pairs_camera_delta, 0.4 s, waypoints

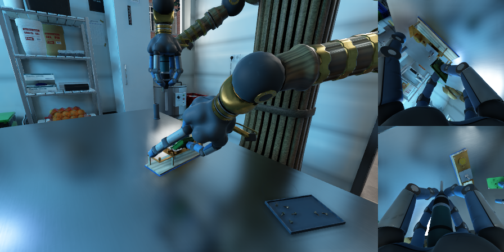R -97 -181 724, -1 94 34, -39 31 -87, 26, tips 0 -22 176, 23 1 175, 1 24 176, -23 0 176. L -1 42 518, -41 43 80, 43 87 -25, 7, tips 0 13 178, 116 0 177, 0 -13 178, -115 0 177. Base. Camera 345, 1 -95 -32

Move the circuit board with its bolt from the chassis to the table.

R: position x=+0 y=-1 z=-1 rotation rx=-0.2 ry=-0.2 rz=+0.0 grip=-14 thumb thumb_x=-1 thumb_y=+20 thumb_z=-13 index index_x=-32 index_y=+2 index_z=-23 middle middle_x=-1 middle_y=-37 middle_z=-26 ring ring_x=+34 ring_y=+3 ring_z=-24 | L: position x=+34 y=+19 z=-23 rotation rx=+4.6 ry=+2.9 rz=-3.3 grip=-7 thumb thumb_x=+0 thumb_y=-6 thumb_z=-3 index index_x=+0 index_y=+0 index_z=-1 middle middle_x=+0 middle_y=+10 middle_z=-5 ring ring_x=+0 ring_y=+0 ring_z=+0 | base forward=+0 left=+0 turn_left=+0.0
